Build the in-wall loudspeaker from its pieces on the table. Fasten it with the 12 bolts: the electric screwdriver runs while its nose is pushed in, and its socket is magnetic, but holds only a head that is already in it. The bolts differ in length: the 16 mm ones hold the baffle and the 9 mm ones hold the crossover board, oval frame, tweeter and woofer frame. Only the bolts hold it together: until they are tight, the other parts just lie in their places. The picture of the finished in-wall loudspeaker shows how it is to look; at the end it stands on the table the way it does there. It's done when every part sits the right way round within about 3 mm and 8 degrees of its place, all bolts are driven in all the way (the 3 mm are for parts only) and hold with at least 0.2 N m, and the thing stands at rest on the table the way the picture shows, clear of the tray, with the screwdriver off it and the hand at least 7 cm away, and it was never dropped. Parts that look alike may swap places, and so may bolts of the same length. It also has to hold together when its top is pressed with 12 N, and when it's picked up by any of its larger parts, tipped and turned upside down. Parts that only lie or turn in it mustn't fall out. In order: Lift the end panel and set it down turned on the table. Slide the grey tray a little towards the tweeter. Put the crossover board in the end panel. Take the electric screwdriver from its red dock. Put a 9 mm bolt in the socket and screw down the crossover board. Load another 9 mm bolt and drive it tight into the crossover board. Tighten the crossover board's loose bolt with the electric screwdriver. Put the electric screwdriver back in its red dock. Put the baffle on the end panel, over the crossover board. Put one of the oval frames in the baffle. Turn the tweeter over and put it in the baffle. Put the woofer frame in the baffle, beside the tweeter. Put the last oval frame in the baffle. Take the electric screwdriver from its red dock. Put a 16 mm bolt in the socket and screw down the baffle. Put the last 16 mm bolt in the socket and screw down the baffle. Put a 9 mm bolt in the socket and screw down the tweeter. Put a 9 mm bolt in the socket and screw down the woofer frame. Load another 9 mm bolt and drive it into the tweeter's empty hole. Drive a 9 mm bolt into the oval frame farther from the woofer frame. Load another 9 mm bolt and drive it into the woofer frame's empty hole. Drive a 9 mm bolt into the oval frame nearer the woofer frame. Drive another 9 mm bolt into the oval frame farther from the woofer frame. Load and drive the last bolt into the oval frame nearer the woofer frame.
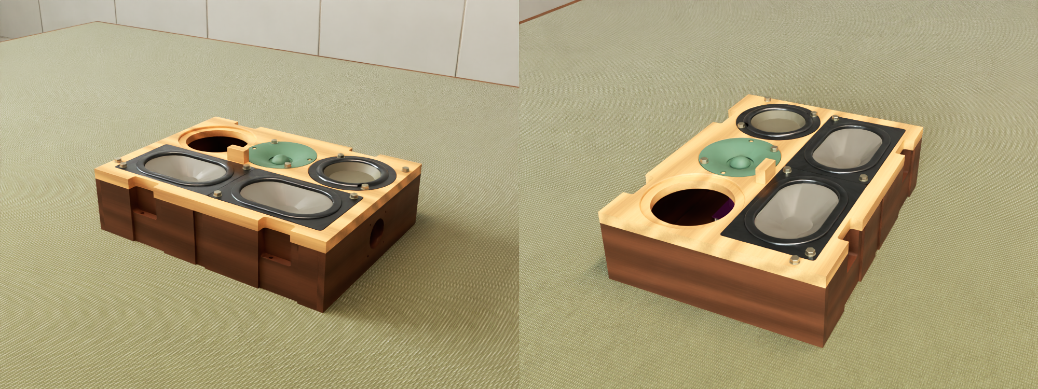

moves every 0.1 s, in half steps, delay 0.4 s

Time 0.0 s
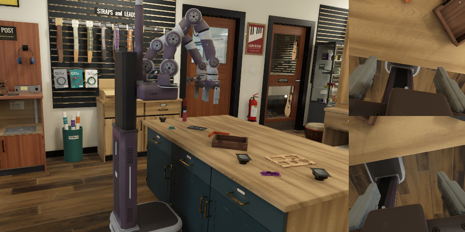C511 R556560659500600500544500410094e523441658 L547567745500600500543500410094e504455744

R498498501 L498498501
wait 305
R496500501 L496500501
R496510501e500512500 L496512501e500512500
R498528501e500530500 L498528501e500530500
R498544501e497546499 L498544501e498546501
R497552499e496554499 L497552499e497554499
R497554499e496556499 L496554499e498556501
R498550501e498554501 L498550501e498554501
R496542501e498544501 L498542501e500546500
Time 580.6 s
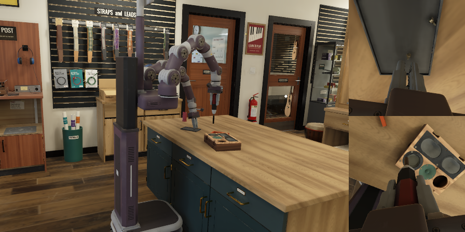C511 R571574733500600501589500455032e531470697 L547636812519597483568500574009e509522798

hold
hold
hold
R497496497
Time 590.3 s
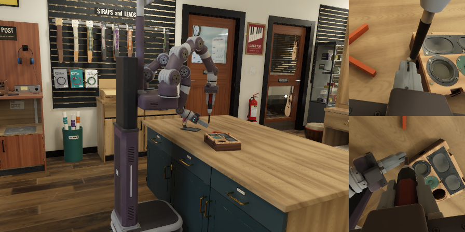C511 R565576744498600500598502483032e530474704 L564616744588548497497500400002e517519746

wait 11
R498498501
hold
R498500501
R497502499
hold
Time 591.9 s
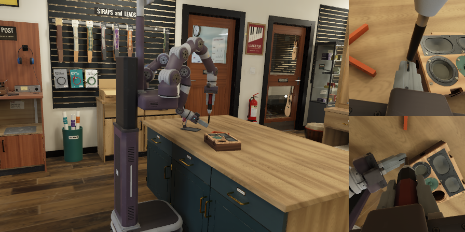C511 R565576744498600500599502484032e530474704 L564616744588548497497500400002e517519746

R497500499
R497498499
hold
hold
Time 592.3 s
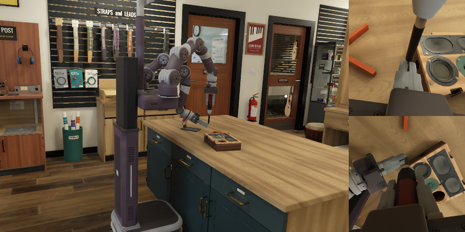C511 R565577744498600500599502484032e531475705 L564616744588548497497500400002e517519746

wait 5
L497498499499500498514
L497498499500500500509
L498500501500500500500
hold
hold
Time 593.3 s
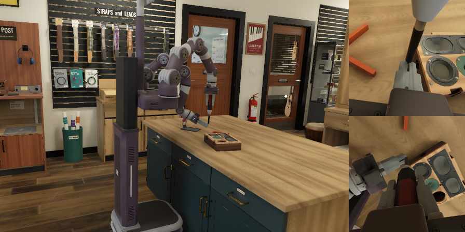C511 R565577744498600500599502484032e531475705 L564616744588548497497500400002e517519746

hold
hold
hold
hold
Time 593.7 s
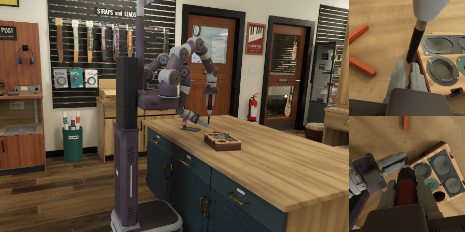C511 R565578744498600500599502484032e531475705 L564616744588548497497500400011e517519746

hold
R501494496500502500500 L495496498
R509490484500504500500 L489492498
R518488473500508500500 L485492505501498502504
R527494461500512500500 L482502523499494511500
R534498452500516500500 L482510540498488520500
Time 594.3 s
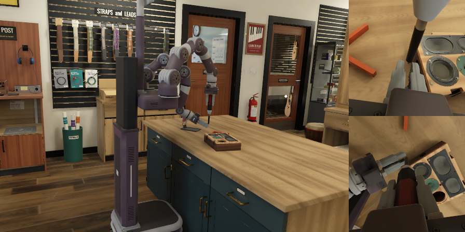C511 R565578744498600500599502484032e531475705 L564616744588548497497500400011e517519746

R540502444499520498500 L480514558495480527500
R544502438499520498500 L475518574493474534500
R546502436500522500500 L469522589490470539500
R548502435500522500500 L463524597488468544500
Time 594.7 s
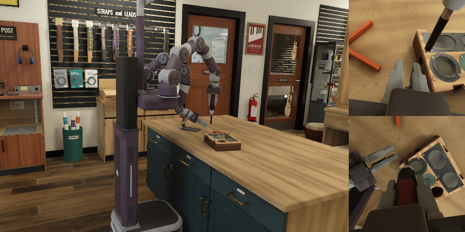C511 R570577738498600500597502477032e532474702 L561616747585552499500500400015e516517747

R549504433499522498500 L463526601485464548500
R549504433499522498500 L463524601485462548500
R549502433499522498500 L462522600482462546500
R551502432499522498500 L461522596479464545500
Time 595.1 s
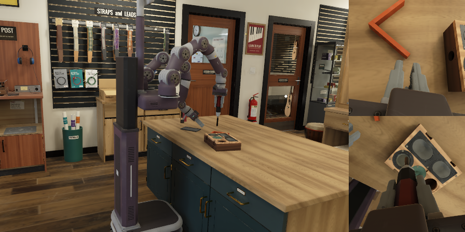C511 R580578725498600501593502463032e537474696 L555620764569572510519496402015e516510756

R549502433497522499500 L463520595479464545500
R548502435497520499500 L463518595478464541500
R548502435499520498500 L465520595480462534500
R544504438499518498500 L465522595483462525500
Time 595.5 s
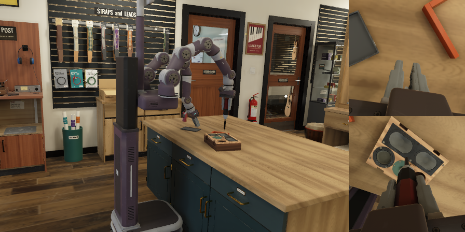C511 R590579711499600501586502449032e543475688 L548626785538591514545495411015e515505771

R537510447499516498500 L468526591489464517500
R530516458499512498500 L473526583493468511500
R521522469499508498500 L478522571496472506500
R514524480500506500500 L481516557498478505500
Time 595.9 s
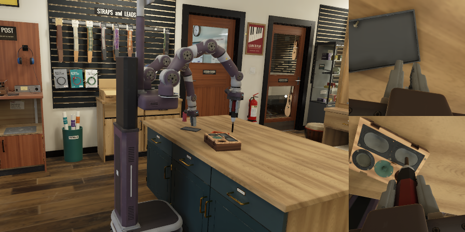C511 R601581697499600501577501436032e549478681 L541630805509599505568498426015e513508785

R505524490 L486512541499484503500
R499518496 L490508527501490502500
R497506499 L496502512
hold
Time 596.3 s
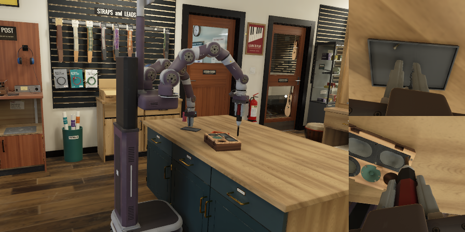C511 R607585689500600500572500430032e554483677 L536635821502600500582499443015e509517796

hold
hold
hold
hold
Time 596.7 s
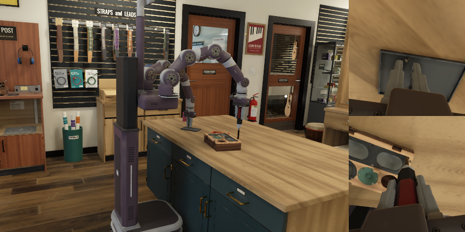C511 R607589689499600501571501430032e556486677 L535637826500600500586500448015e507521800

hold
hold
hold
hold
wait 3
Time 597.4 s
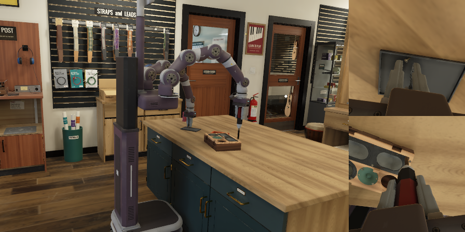C511 R607589689499600501571501430032e556486677 L535637826500600500585500448015e507521800

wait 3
R495496498 L498500501500502500500
R494498496 L496506501500506500500
R494498496 L496508501
R497498497 L497510499
R497500499 L499508498
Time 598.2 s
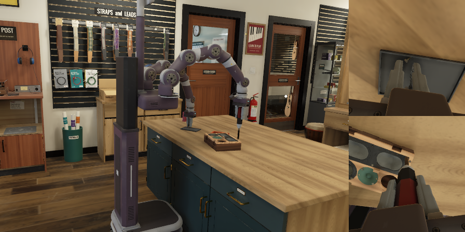C511 R607589689499600501571501430032e556486677 L535637826500600500585500448015e507521800

R497502499 L499506498
L497502499
R497500499 L497500499
hold
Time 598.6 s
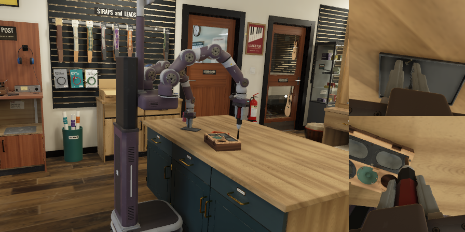C511 R607590688499600501571501430032e556486676 L535639826500600500584500446015e507523800

hold
hold
hold
hold
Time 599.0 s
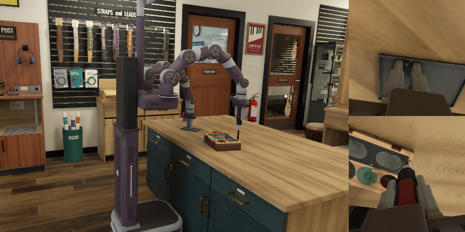C511 R607590688500600500571501430032e556486676 L535640826500600500584500446015e507524800

hold
L497498499499500498497
R497500499
R497502499
R497504499 L497498499500502500497
R499504498
R497506499 L500498500500500500497
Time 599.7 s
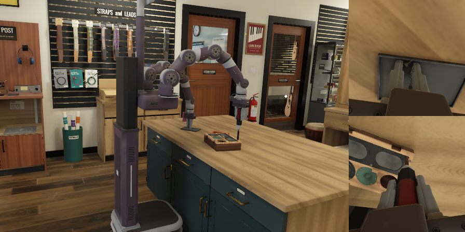C511 R607591688500600500571501430032e556486676 L535640826501600500584499446012e507524800

R498506501 L500498500
R498506501
hold
hold
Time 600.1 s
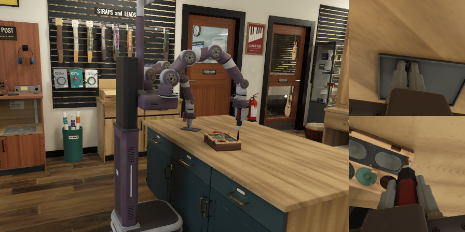C511 R607592688499600501571501430032e557487676 L534640826501600500584499445006e507524800

R497504499
hold
hold
hold
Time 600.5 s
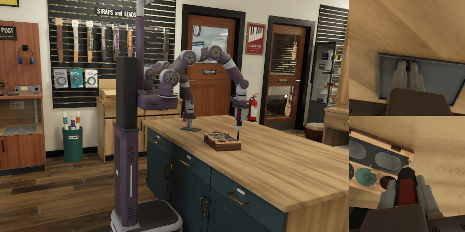C511 R607592688499600500571501430032e557488677 L535640826500600500584499445006e507524800

R497504499 L500494500
R497506499 L498482501502504499500
L496474499502512499500
L492480496500522500500
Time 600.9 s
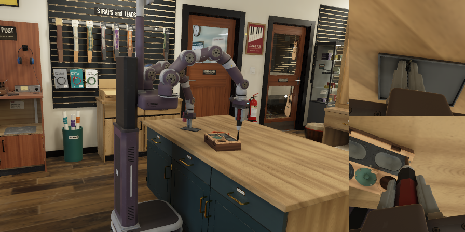C511 R607592688499600500571501430031e557488677 L535640826500600500584499445006e507524800

L489492493501532502500
L487498492501540502500
L487496492500546500500
L486496490500550500500
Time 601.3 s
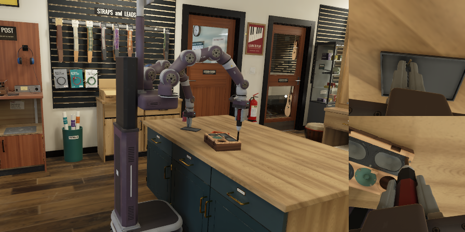C511 R607593688499600500571501430032e557488677 L534637826501600500582500442006e507521800

L484498491500550500500
R497504499 L486498490500548500500
L487498492500542500500
R497506499 L489500493501536502500
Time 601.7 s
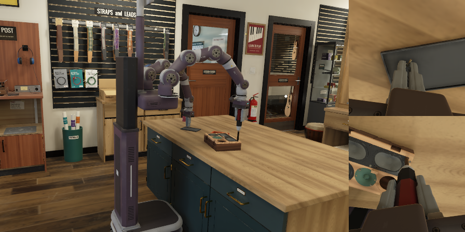C511 R607592688499600500571501430032e557488677 L532636825500600500559500420006e506519800

L490506495500528500500
L494514496500516500500
L497518497
L499514498
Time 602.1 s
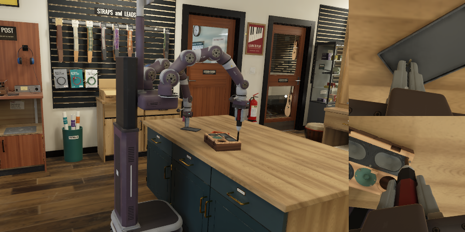C511 R607593688499600500571501430032e557488677 L529636823500600500530500404006e505517800

R497506499 L500504500500500500510
hold
L497498499
hold
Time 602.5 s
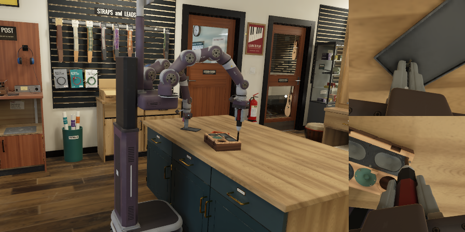C511 R607593688499600500571501430032e557488677 L528639822500600500520500402006e505519800

hold
R498506501
hold
hold
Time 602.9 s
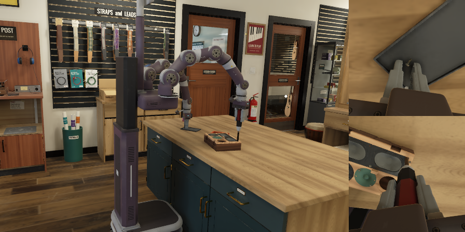C511 R607593688499600500571501430032e557488677 L528640823500600500520500402016e505520800

hold
R497504499 L499494498
L499488498
L500482500
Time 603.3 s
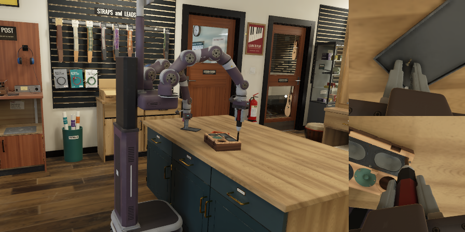C511 R607593688499600500571500430032e558488677 L528640823500600500520500402016e505520800

L500482500
hold
hold
hold
hold
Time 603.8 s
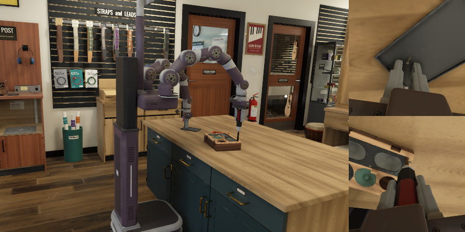C511 R607593688499600500571500430032e557488677 L528638823500600500520500402016e505518800

hold
hold
hold
hold
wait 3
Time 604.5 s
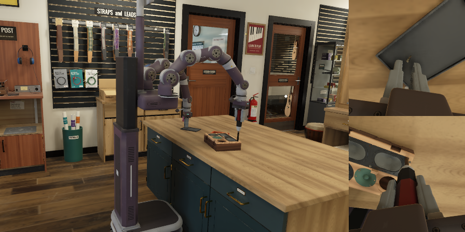C511 R607593688499600500571501430032e557488677 L528637823500600500520500402016e505517800

hold
hold
hold
hold
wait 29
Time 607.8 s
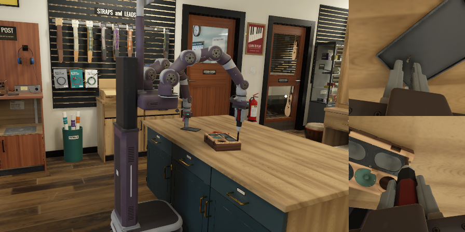C511 R607593688499600500571501430032e557488677 L528637823500600500520500402016e505517800

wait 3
R497502499 L499498498500498500497
R497480499 L499498498499490498500
R494456502 L502498499499480498497
R482436517500496500500 L502498499499468498500
R465430535500492500500 L500496500499458498500
R446444559500490500500 L500498500499448496500
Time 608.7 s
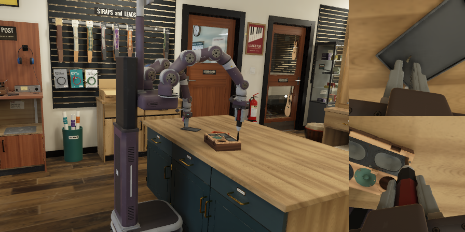C511 R607593688499600500571501430032e557488677 L528637823500600500520500402015e505517800

R434462573500486500500 L502498499499442496500
R430474579500484500500 L504498499497440497500
R430476579501482502500 L506498498497440497503
R430476581501482502500 L506498498497438497503
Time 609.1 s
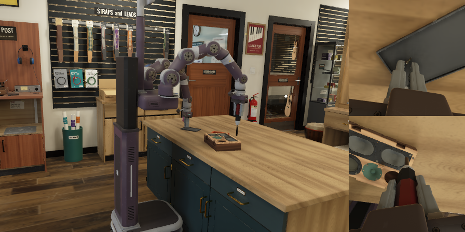C511 R604583692500600500573500432032e552480678 L529637822501600500541499409010e505517800

R429476581501482502500 L504498499496438495497
R429476577502482499500 L504498499494438496497
R432476574502482499500 L504498499495438498500
R439478563501484502500 L504498499495438498500
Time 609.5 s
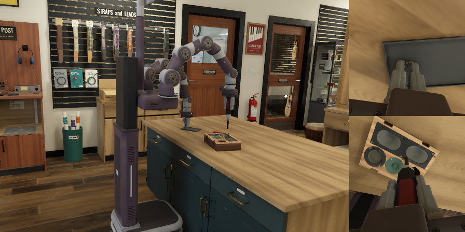C511 R590576707500600500580500440032e542473685 L530637823504600499575497434011e505517800

R450482553501486502500 L504498499495440498500
R464486538503490501500 L506498498494440496500
R476490527502492499500 L505498496494438496500
R486492513 L503498497493438498503
